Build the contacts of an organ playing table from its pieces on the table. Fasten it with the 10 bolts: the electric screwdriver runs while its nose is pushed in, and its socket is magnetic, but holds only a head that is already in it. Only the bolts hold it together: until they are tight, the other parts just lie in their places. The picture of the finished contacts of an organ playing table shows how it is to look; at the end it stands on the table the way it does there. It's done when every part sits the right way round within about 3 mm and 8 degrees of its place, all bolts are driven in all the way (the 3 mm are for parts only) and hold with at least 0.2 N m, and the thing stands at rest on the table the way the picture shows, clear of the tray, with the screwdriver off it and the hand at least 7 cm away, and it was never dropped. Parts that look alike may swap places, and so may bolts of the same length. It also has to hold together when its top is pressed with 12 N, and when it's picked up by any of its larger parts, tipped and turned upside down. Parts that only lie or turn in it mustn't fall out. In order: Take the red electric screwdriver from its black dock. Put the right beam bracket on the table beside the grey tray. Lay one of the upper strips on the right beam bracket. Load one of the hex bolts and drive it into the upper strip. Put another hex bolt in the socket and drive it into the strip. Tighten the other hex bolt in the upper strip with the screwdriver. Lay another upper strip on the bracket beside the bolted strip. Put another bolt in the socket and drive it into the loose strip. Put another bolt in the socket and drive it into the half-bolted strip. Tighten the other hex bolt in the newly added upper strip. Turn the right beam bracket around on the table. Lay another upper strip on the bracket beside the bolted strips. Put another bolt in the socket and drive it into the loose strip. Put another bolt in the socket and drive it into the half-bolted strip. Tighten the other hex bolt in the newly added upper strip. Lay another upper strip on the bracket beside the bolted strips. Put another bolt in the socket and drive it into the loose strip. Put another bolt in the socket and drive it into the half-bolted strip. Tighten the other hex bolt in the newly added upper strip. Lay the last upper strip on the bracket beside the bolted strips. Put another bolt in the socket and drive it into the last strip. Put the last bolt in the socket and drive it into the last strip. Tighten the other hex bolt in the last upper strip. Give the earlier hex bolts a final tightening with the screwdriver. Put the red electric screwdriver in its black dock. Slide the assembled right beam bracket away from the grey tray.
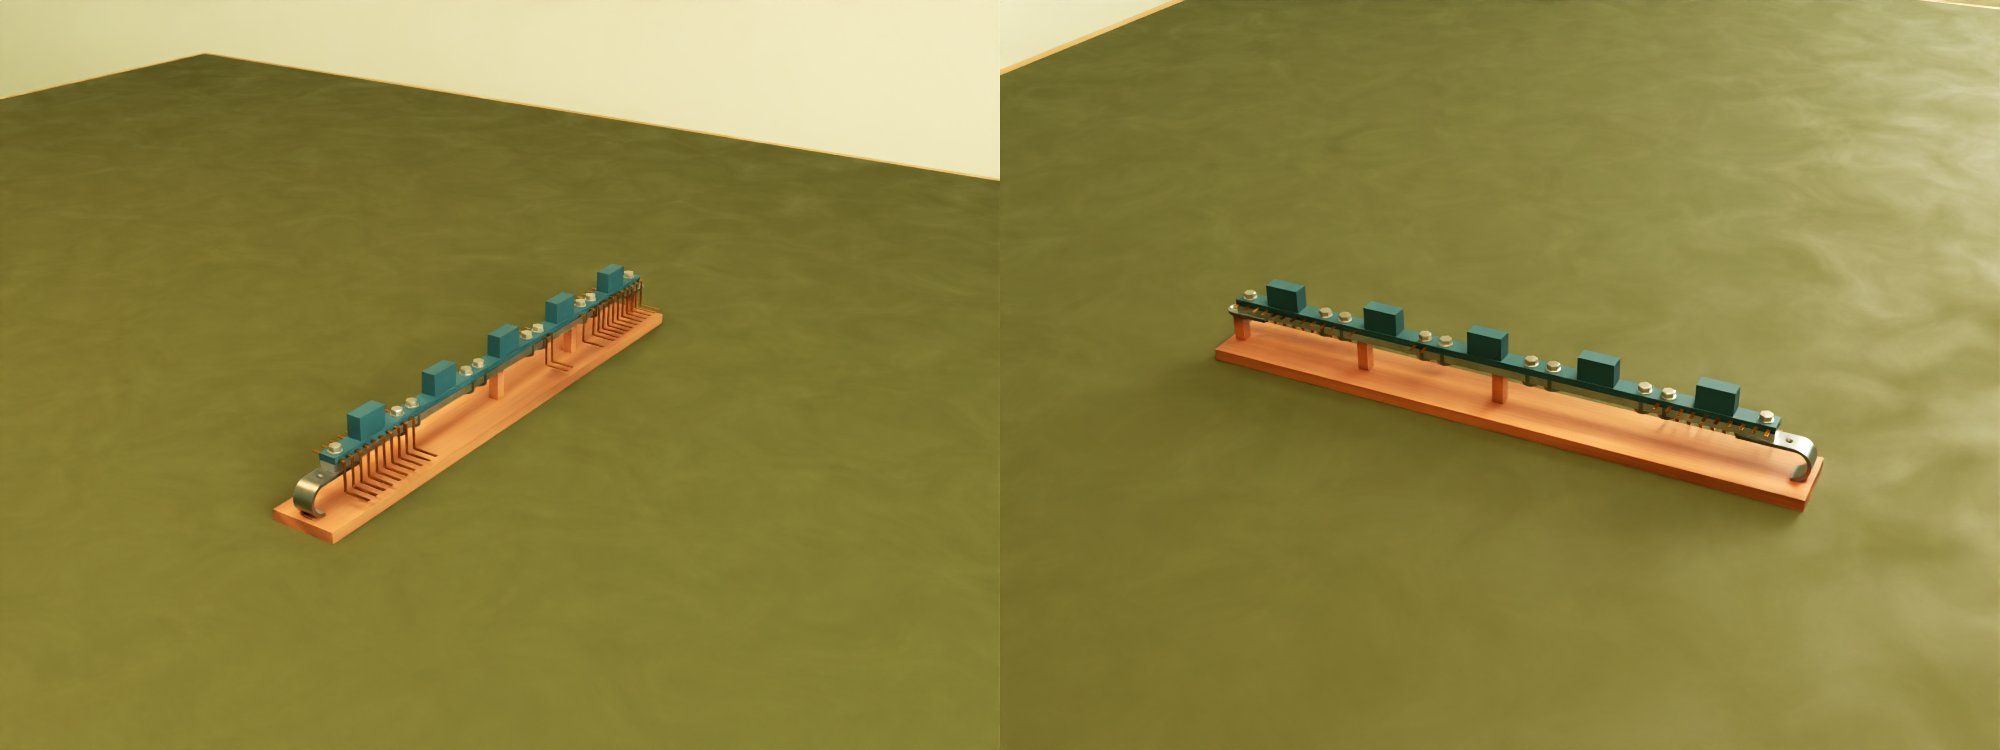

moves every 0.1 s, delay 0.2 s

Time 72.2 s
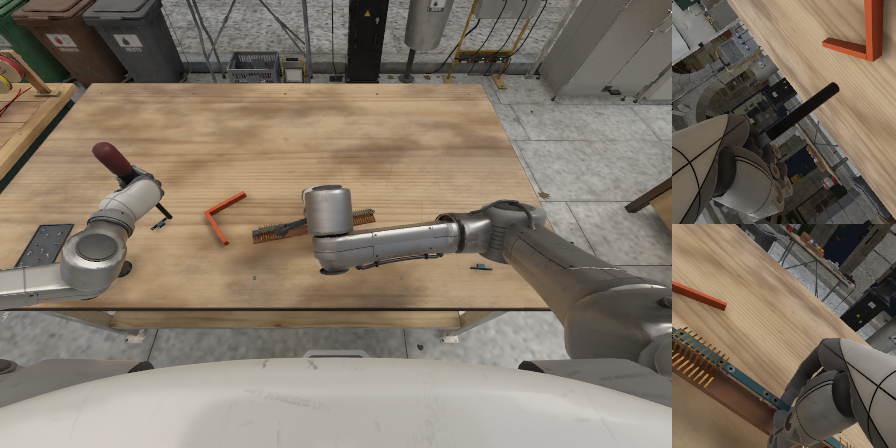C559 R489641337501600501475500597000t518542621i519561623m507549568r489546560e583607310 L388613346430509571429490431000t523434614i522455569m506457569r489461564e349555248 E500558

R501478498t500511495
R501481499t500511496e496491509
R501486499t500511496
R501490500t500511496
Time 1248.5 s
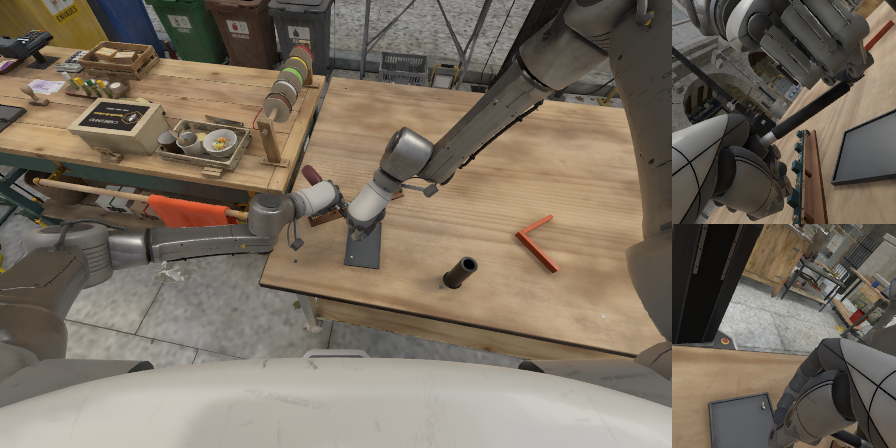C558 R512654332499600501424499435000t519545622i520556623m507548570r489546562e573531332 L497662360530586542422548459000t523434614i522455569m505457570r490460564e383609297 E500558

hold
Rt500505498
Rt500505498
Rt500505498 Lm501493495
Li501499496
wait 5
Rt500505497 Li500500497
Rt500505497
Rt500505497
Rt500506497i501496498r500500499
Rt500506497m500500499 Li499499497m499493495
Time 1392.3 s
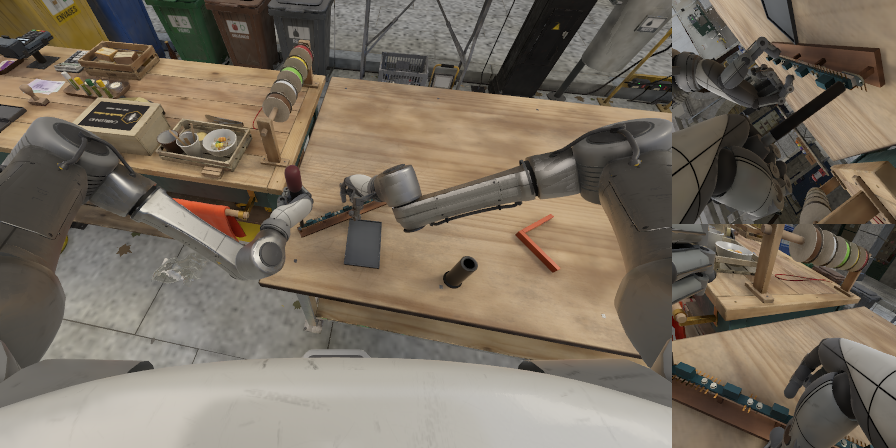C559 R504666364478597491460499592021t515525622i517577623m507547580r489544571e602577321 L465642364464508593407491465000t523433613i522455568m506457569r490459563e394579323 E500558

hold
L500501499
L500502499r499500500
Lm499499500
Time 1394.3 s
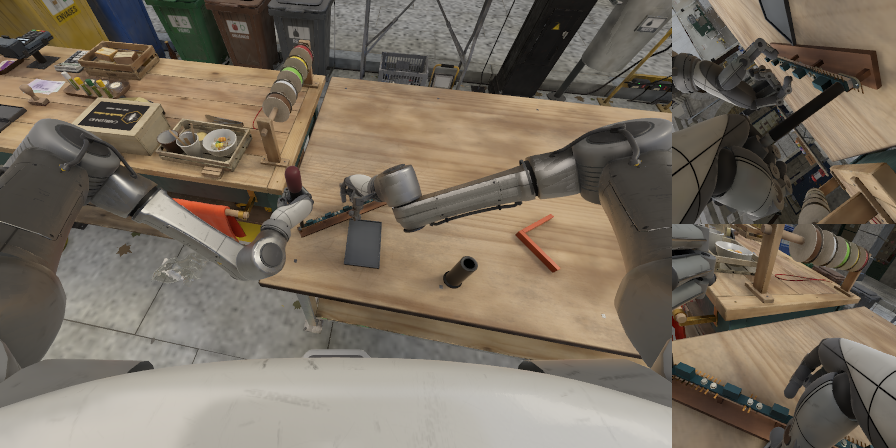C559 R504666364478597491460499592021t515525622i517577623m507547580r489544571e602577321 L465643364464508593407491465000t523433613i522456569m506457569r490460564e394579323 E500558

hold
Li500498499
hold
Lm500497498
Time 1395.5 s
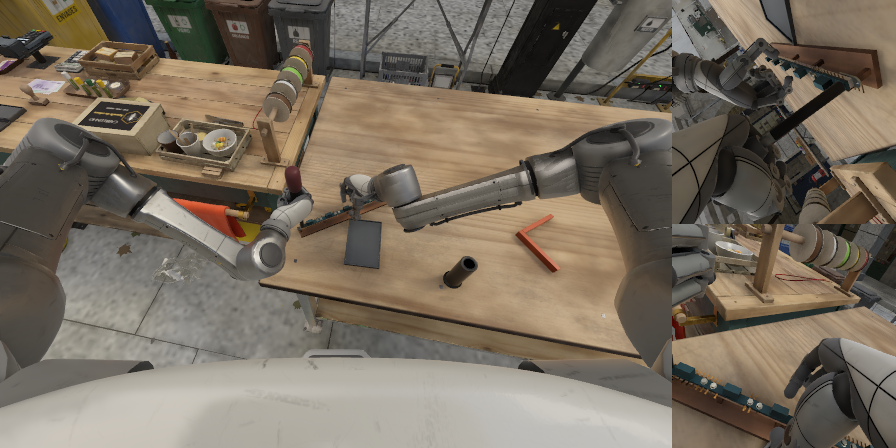C559 R504666364478597491460499592021t515525622i517577623m507547580r489544571e602577321 L465642364465508593407491465000t523433613i522455569m506457569r490460563e394579323 E500558

hold
L500498499i500497498r499496497
hold
hold
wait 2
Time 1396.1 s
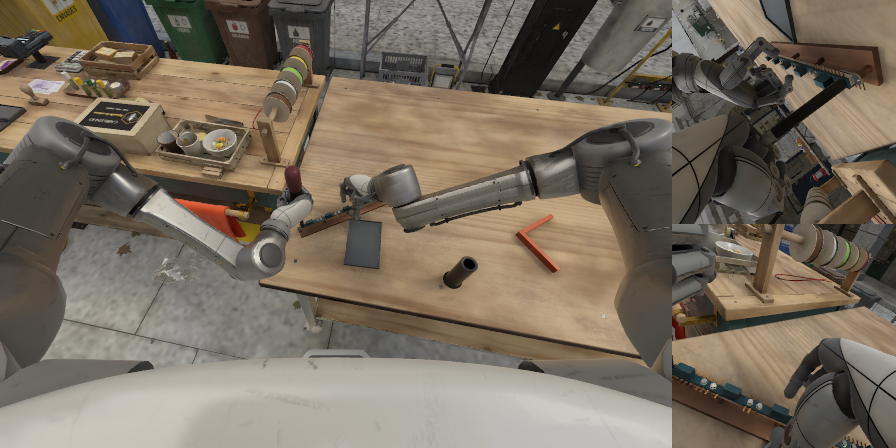C558 R503666362478597492461499592021t515525622i517577623m507547580r489544571e600578318 L463642362465506594406491466000t523433613i522455568m506457569r489460563e393579322 E500558

hold
hold
hold
L500499499500500499500
hold
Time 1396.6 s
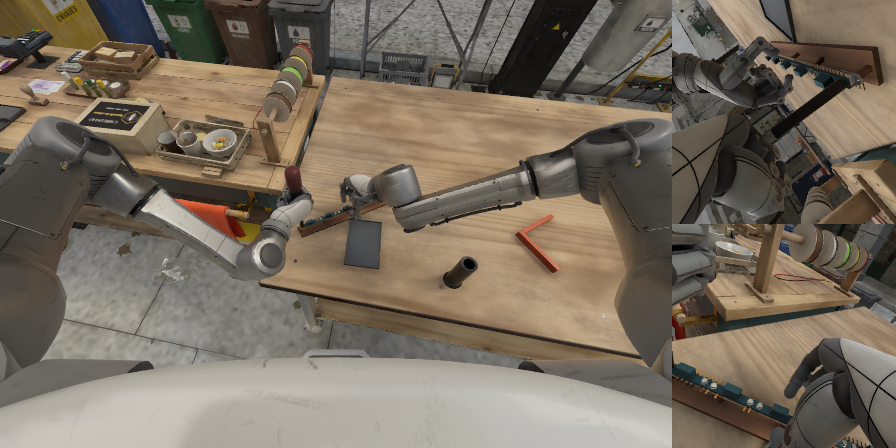C558 R503666362478597492461499592021t515525622i517577623m507547580r489544571e600577318 L463642363465506594406491466000t523433613i522455568m506457569r489460563e393579322 E500558

Lm499496497
hold
hold
hold
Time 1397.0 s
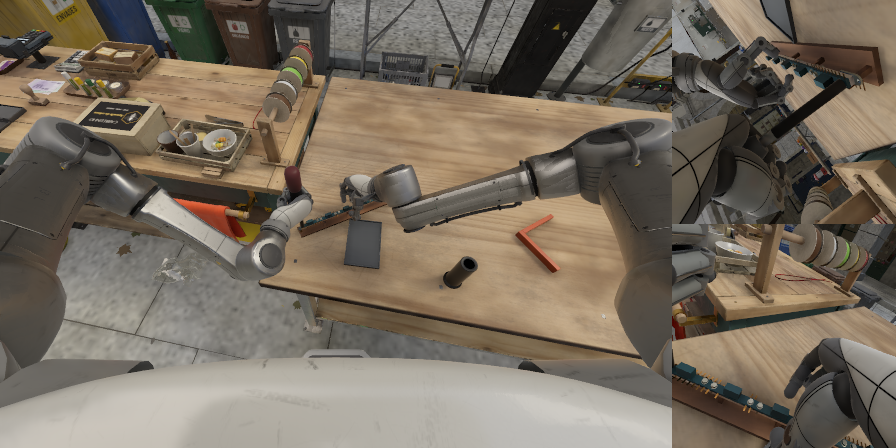C558 R503666362478597492461499592021t515525622i517577623m507547580r489544571e600578318 L463642363465506594406491466000t523433613i522455568m506457569r489460563e393579322 E500558

Li501498497
Lm501496498
hold
hold
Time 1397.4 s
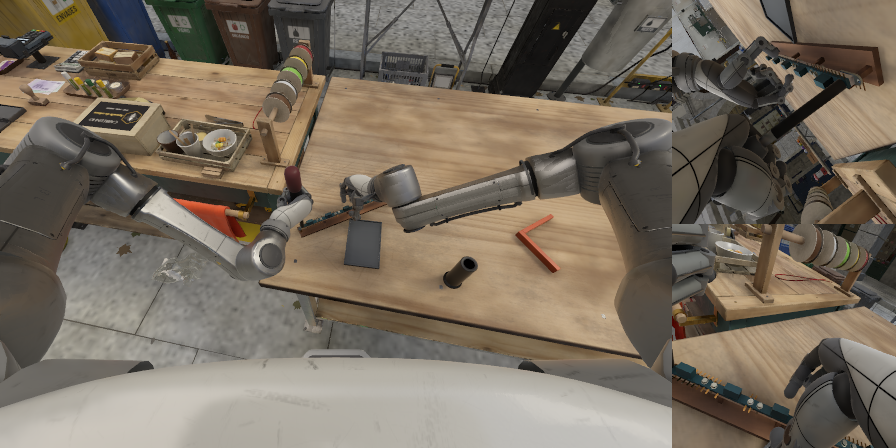C558 R503666362478597492461499592021t515525622i517577623m507547580r489544571e600578318 L463642363465506594406491466000t523433613i522455568m505457569r489460563e393579322 E500558

hold
hold
Li500497497
hold
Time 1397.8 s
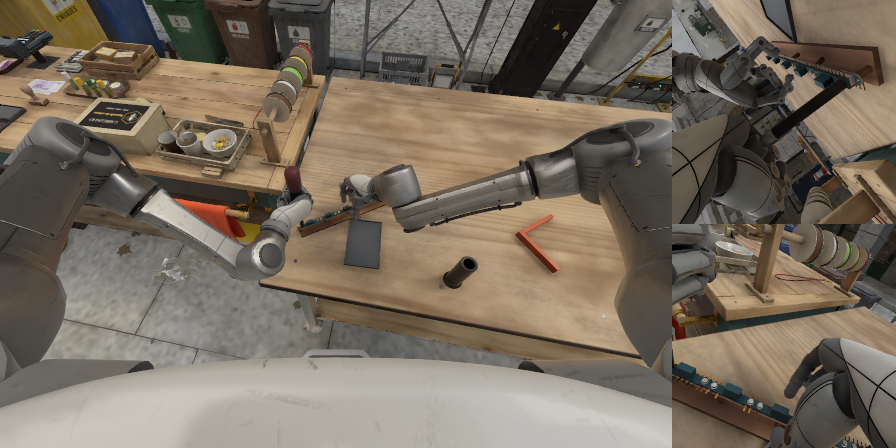C558 R503666362478597492461499592021t515525622i517577623m507547580r489544571e600578318 L463642363465506594406491466000t523433613i522455568m505457569r489459563e393579322 E500558

hold
hold
hold
hold
Lr499495497
Lm499496497
hold
hold
Li500497498
hold
hold
hold
Lm501496498
hold
Lr500496496
Li500497497
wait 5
L499499498501500498500
L497499497502500495500e493508493
L494499496504500492500r499496497e487514487
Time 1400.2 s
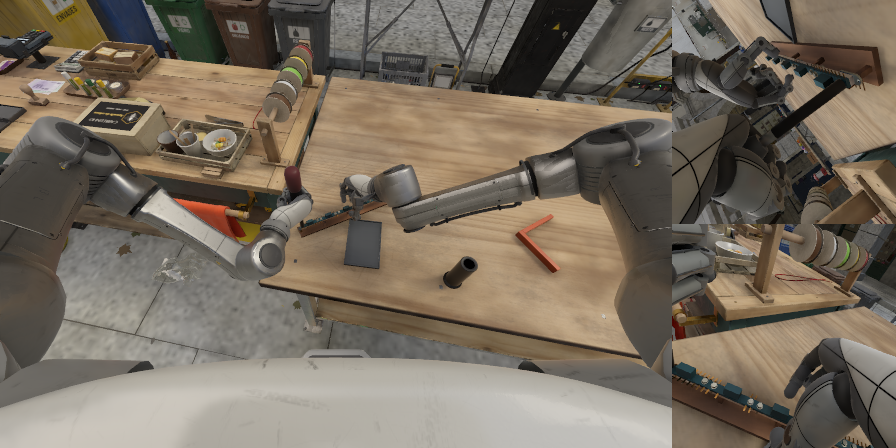C558 R503666362478597492461499592021t515525622i517577623m507547580r489544571e600578318 L463642363465506594406492466000t523433613i522455568m506457569r490459563e393579322 E500558

L490500494505500489500m499496497
L488501494505500488500
L489501494506500488500
L489502493506500487500
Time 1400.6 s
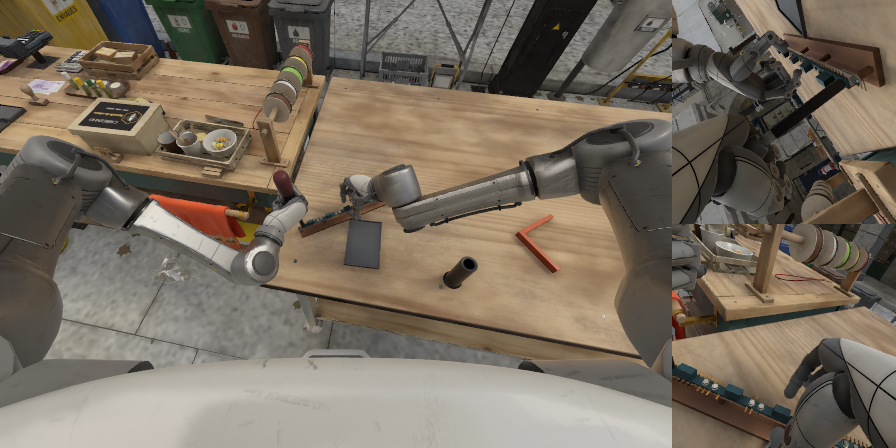C558 R503666362478597492461499592021t515525622i517577623m507547580r489544571e600578318 L460642361466505594406506466000t523433613i522455568m506457569r489460563e388584318 E500558

L488503494506499487500
L490503494505499488500
L491504494505500489500
L493503496504500491500
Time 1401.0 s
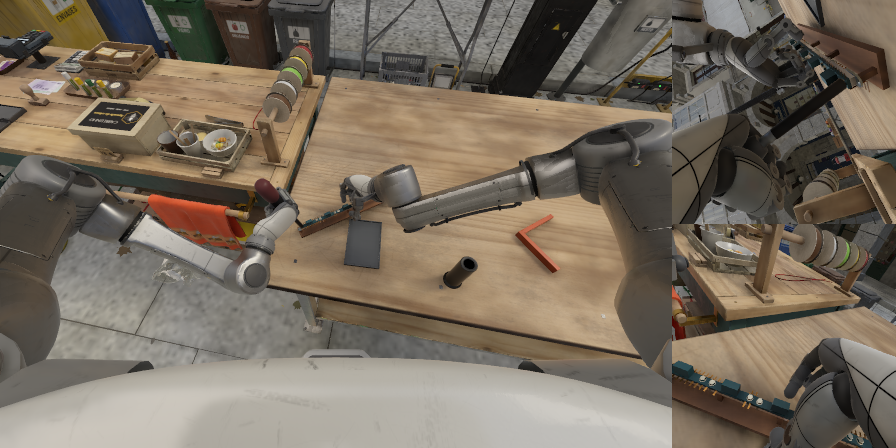C558 R503666362478597492461499592021t515525622i517577623m507547580r489544571e600578318 L456644359467504594409526467000t523433613i522455568m505457569r489459563e384589313 E500558

L496501497503500494500m501495498
L498498498e496506493
L499496499r499495497
L499495499e495501495
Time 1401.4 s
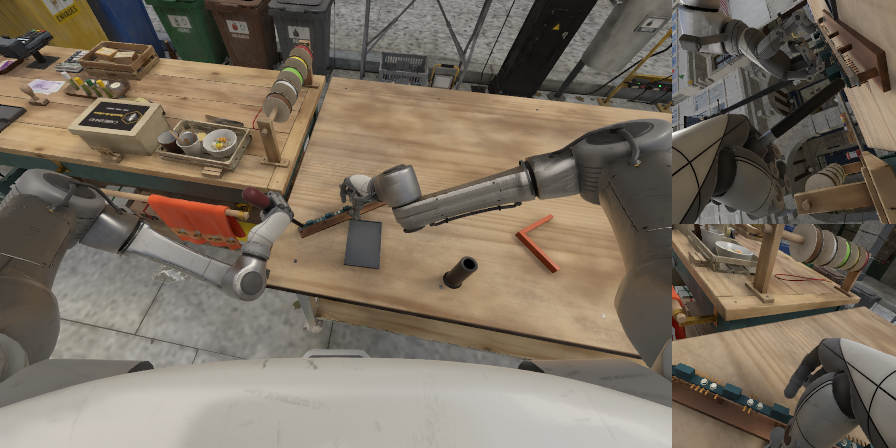C558 R503666362478597492461499592021t515525622i517577623m507547580r489544571e600578318 L453645358467502595413537469000t523433613i522455568m506457569r489460563e382592310 E500558

L499494498i500498497
L499494498
L500495499
L500497499
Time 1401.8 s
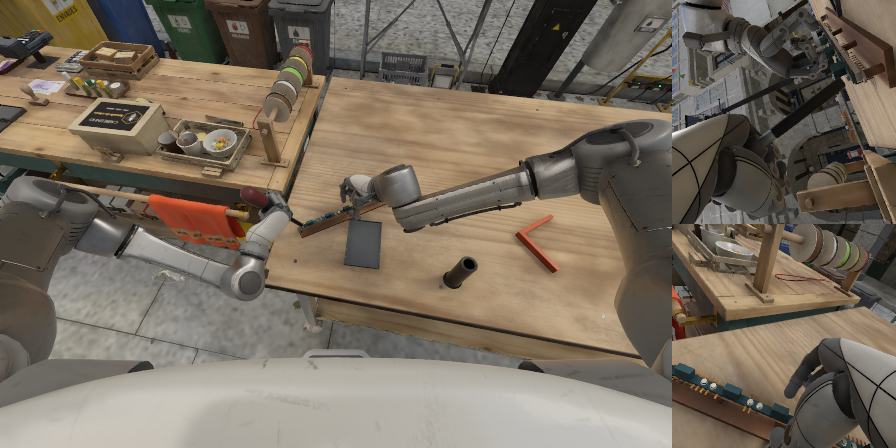C558 R503666362478597492461499592021t515525622i517577623m507547580r489544571e600578318 L453643358467502594413537469000t523433613i522455568m506456569r489459563e380593307 E500558

hold
L500498499
Lm499496497
hold
Lr500495497
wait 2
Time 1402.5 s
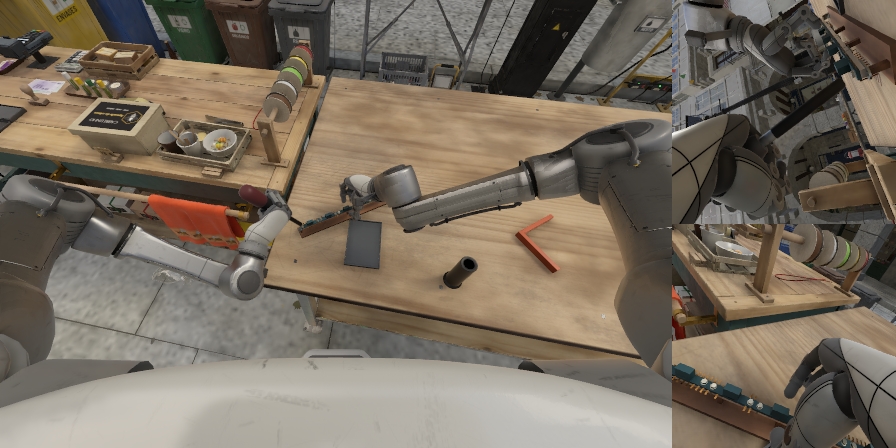C558 R503666362478597492461499592021t515525622i517577623m507547580r489544571e600578318 L452642358467502594413537469000t523433613i522455568m505457569r490459563e379593307 E500558

hold
hold
Li501498498
hold
Lm500496498
hold
Lr499496497
Lm501496497
Li500498497
hold
hold
hold
Li499498497
Lm499496498
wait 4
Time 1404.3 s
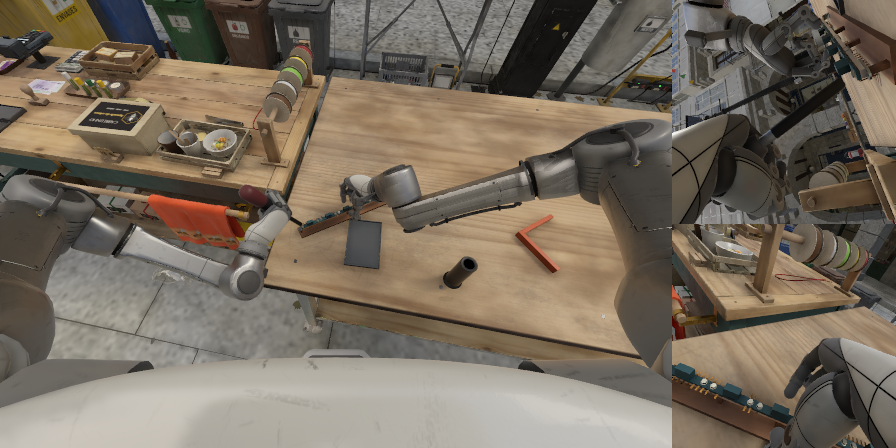C558 R503666362478597492461499592021t515525622i517577623m507547580r489544571e600578318 L452642358467502594413537469000t523433613i522455568m506457569r489459563e379593307 E500558

hold
Li500498498
hold
Li501498498
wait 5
Lm501496498
hold
Li500498497r499495497
hold
hold
hold
Lm499496497
Lr500495497
Li499498497
hold
hold
Lm500496498
hold
hold
Li500498497
hold
hold
Li501499498r499495497
hold
hold
L503496500498500501500
L506492501497500504500
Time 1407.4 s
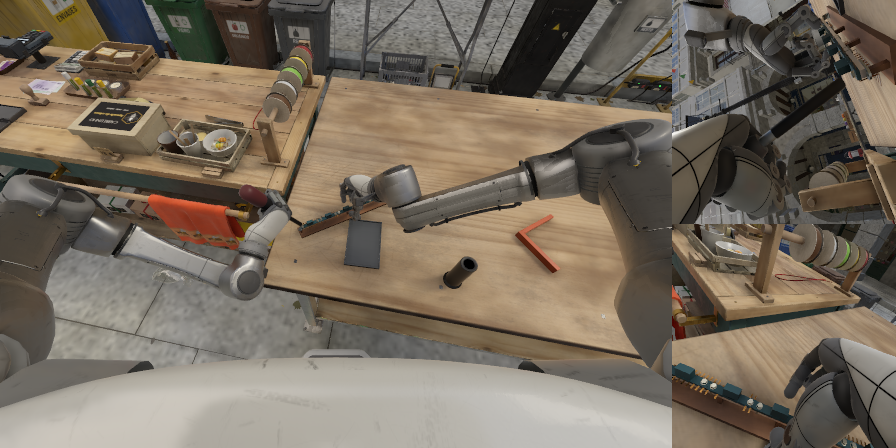C558 R503666362478597492461499592021t515525622i517577623m507547580r489544571e600578318 L452642358467502594413537469000t523433613i522455568m506457569r489459563e379593307 E500558

L512489504496500507500
L517488507495500509500
L521488508495500511500
L522491508494500511500i500498497e515491516
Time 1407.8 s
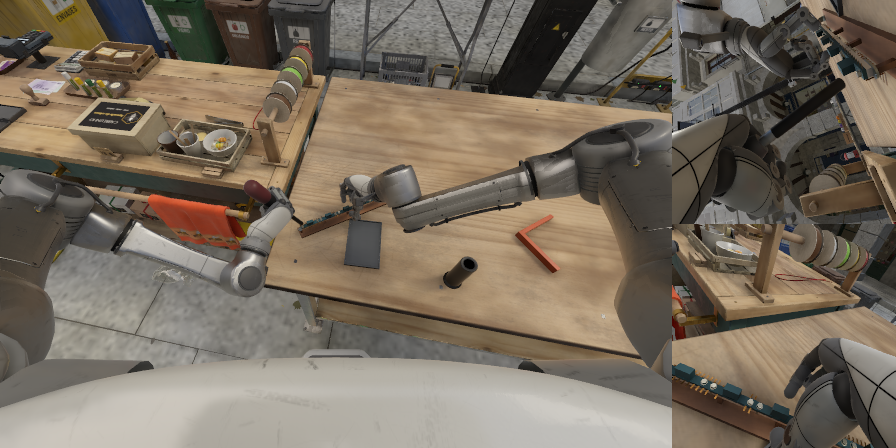C558 R503666362478597492461499592021t515525622i517577623m507547580r489544571e600578318 L455640359467503594411531467000t523433613i523455568m506457569r489459563e380591309 E500558

L523494509494500511500
L523496509494500511500
L522498509494500511500e520494515
L522501508493500511500
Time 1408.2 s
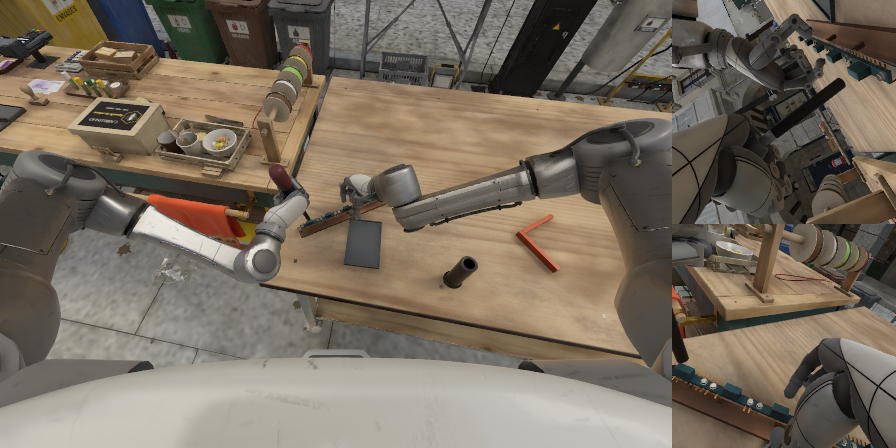C558 R503666362478597492461499592021t515525622i517577623m507547580r489544571e600577318 L464637363466504594407513466000t523433613i522455568m506457569r489459563e386587315 E500558

L518504506494500509500
L511506503496500506500i499498498
L505504501r499496496
L501502500m501497497
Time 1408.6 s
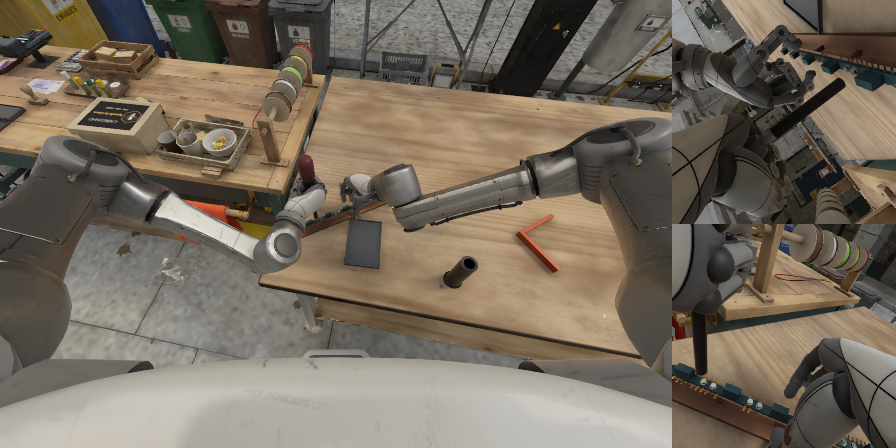C558 R503666362478597492461499592021t515525622i517577623m507547580r489544571e600577318 L472638366464506593407494465000t523433613i522455568m506457569r489459563e394586320 E500558

L500501499499500500500
hold
Li500498497
hold
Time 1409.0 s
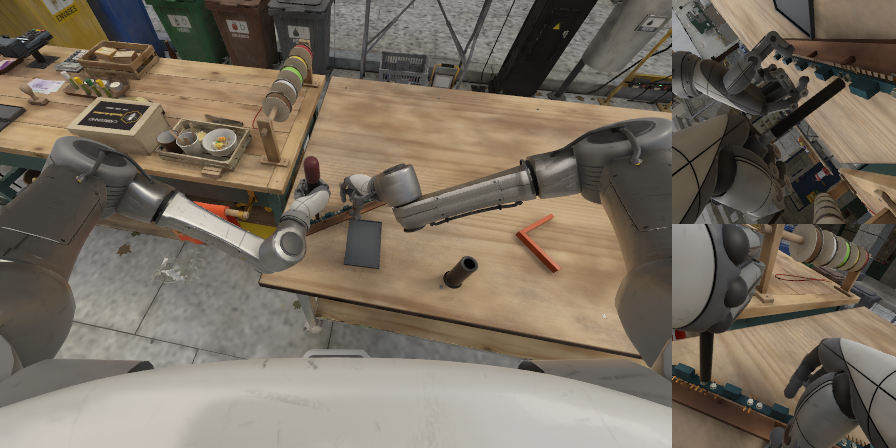C558 R503666362478597492461499592021t515525622i517577623m507547580r489544571e600577318 L474640367464506593407491465000t523433613i522455568m506457569r489460563e396586321 E500558

Lm500496498
hold
Li501498498r500495497
Lm499496498
hold
hold
Lr499495497
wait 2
Li500498497
hold
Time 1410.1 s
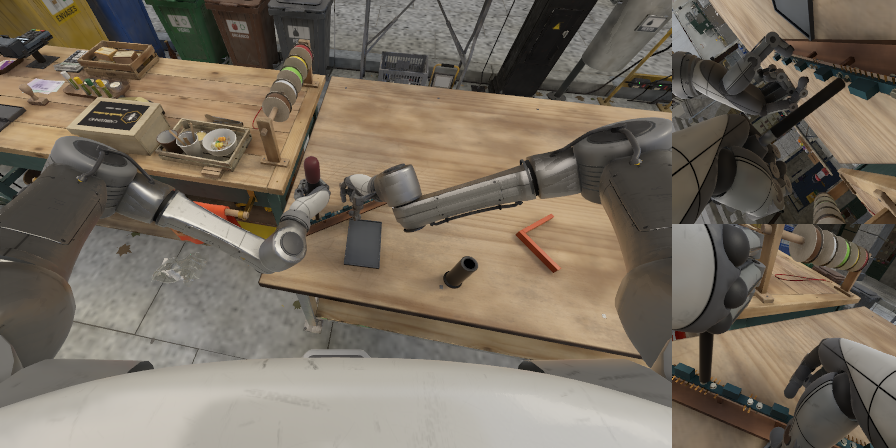C558 R503666362478597492461499592021t515525622i517577623m507547580r489544571e600577318 L474640367464506593407491465000t523433613i522455568m506457569r489459563e396586321 E500558

hold
hold
hold
hold
hold
hold
Li499498497
hold
Lm501497497
hold
hold
hold
Li500498498
Lm500496498
hold
Li501499497
Lm499497498
hold
hold
hold
hold
hold
Lm500496497
Li500498498
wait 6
Li499498498
hold
hold
hold
hold
hold
Li500498497
Lm501496498
Li501498497
hold
hold
hold
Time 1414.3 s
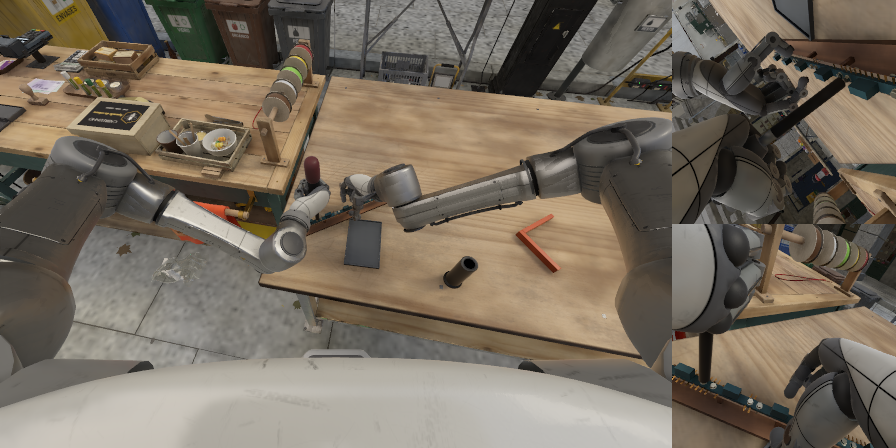C558 R503666362478597492461499592021t515525622i517577623m507547580r489544571e600577318 L474640367464506593407491465000t523433613i522455568m507457569r489459563e396586321 E500558

hold
Lm499496497
hold
Lr499496497
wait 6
Li499499498
hold
Lr500495497
hold
Lm500496498
hold
Li500498497
hold
hold
hold
Li501498497
hold
L500499498
L499500498r499496497
hold
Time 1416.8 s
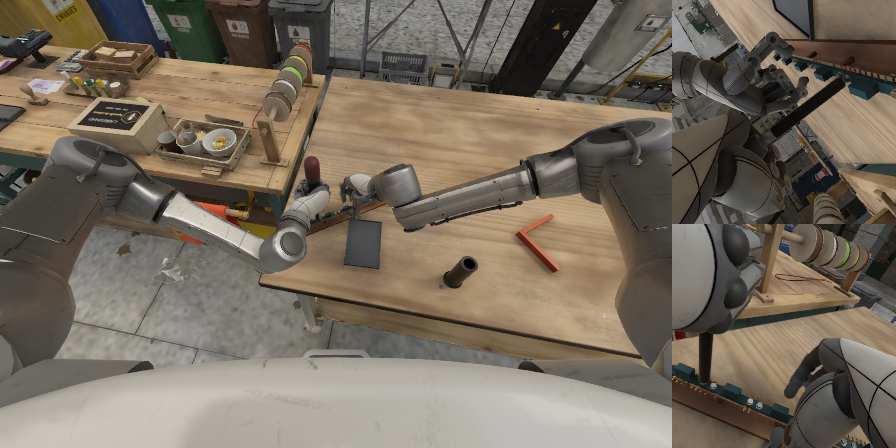C558 R503666362478597492461499592021t515525622i517577623m507547580r489544571e600577318 L474640367464506593407491465000t523433613i523455568m506457569r490459563e396586321 E500558

L499500499
hold
L500499499
Li500498498m501496497
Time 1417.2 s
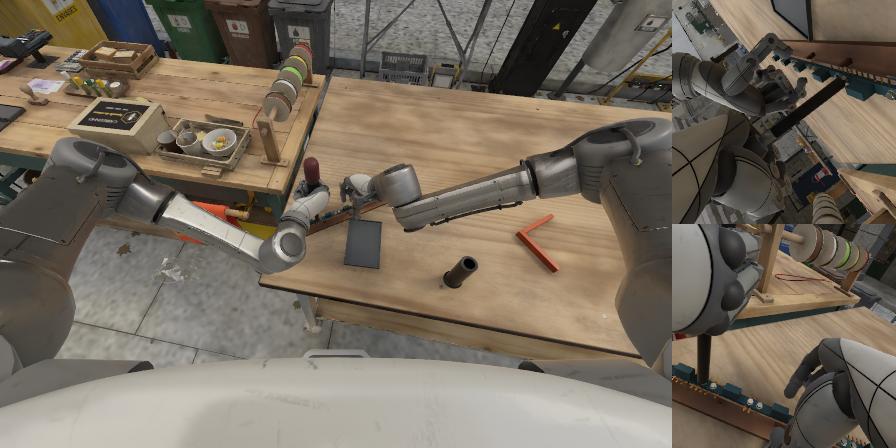C558 R503666362478597492461499592021t515525622i517577623m507547580r489544571e600577318 L473640367464506593407491465000t523433613i523455568m506457569r489459563e396587321 E500558

hold
hold
hold
hold
Lm499496497
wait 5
Li499499497
hold
Lr500496497
hold
hold
hold
Li500498498
hold
hold
hold
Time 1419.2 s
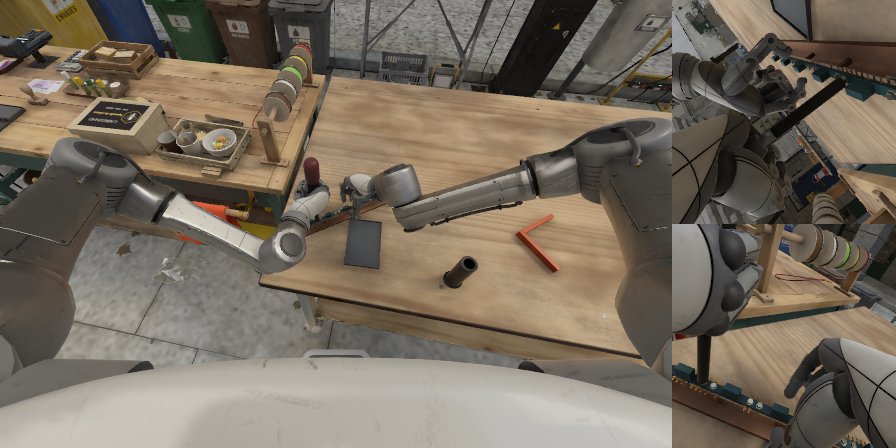C558 R503666362478597492461499592021t515525622i517577623m507547580r489544571e600577318 L473640367464506593407491465000t523433613i522455568m506457569r490459563e396587320 E500558

Li501498497
hold
hold
Lm500496498
hold
hold
hold
Lr499495497
hold
Li500498498
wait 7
Li499498497
Lm500496497
hold
hold
hold
hold
Li500499498
hold
hold
Li501498497
hold
hold
hold
hold
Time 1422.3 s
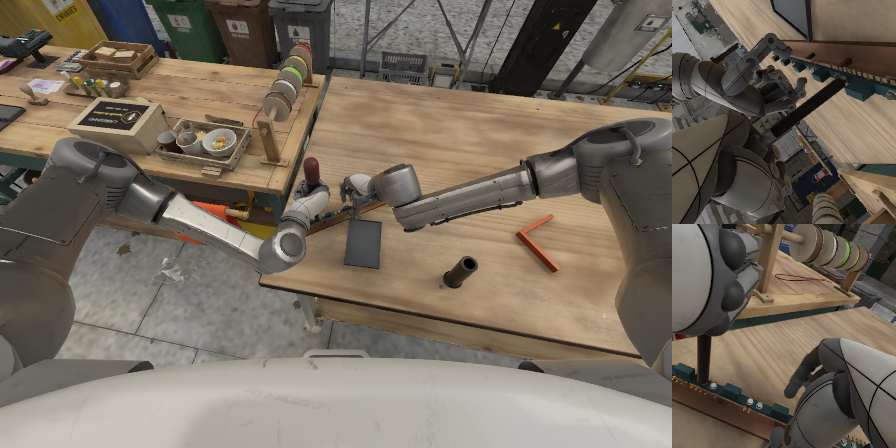C558 R503666362478597492461499592021t515525622i517577623m507547580r489544571e600577318 L473640367464506593407491465000t523433613i522455568m506457569r489459563e396587320 E500558

hold
hold
hold
hold
hold
hold
Li500498498
hold
hold
hold
hold
Lr500496497
hold
Li499498497
hold
Lr499496497
hold
hold
hold
Li501499498
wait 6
L500499499
hold
L500500499
hold
hold
L501499499i499498497
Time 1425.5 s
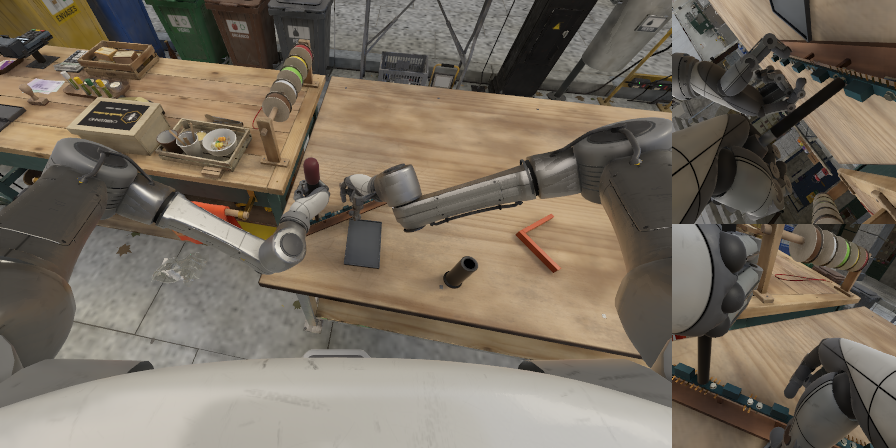C558 R503666362478597492461499592021t515525622i517577623m507547580r489544571e600577318 L473641367464506593407491465000t523433613i523455568m506457569r489460563e396587320 E500558

L501500499
L500500499
L500501499
Lr500495497
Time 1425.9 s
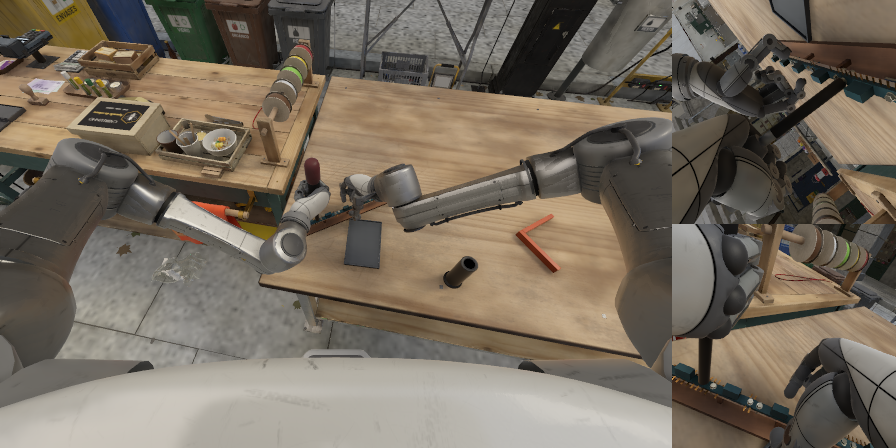C558 R503666362478597492461499592021t515525622i517577623m507547580r489544571e600577318 L474641367464506593407491465000t523433613i522455568m506457569r489459563e396587321 E500558

L500501499
Li501498498
L500501499500499500500
hold
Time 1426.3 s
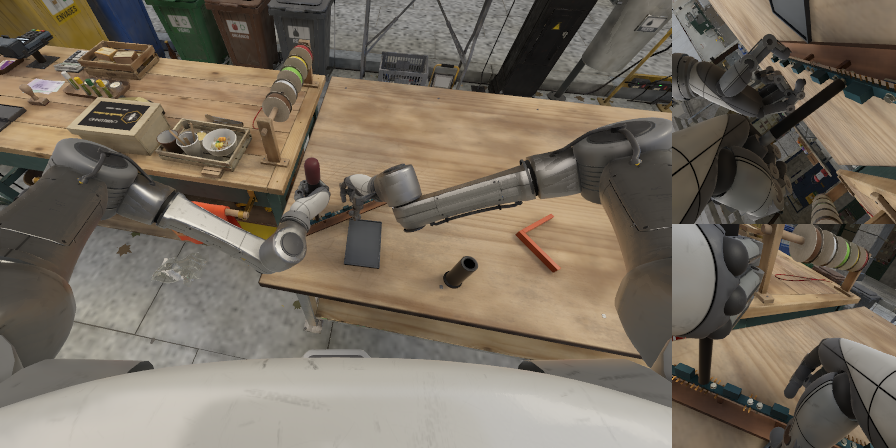C559 R504665364478597491460499592021t515525622i517577623m507547580r489544571e602577321 L475641369464507593407491464000t523433613i522455568m506457569r489459563e397587322 E500558

hold
hold
L500501498
hold
